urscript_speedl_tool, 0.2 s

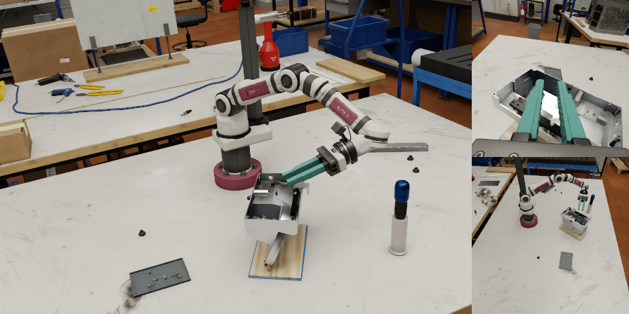R 76 585 1021, -93 25 -25, -27 -7 96, 19. Camera 818, -4 45 89, 99 10 0

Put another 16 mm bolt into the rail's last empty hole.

speedl(in_tool([0.104, -0.055, 0.171, -0.17, -0.60, -0.24]), a=5)
rq_move(195)
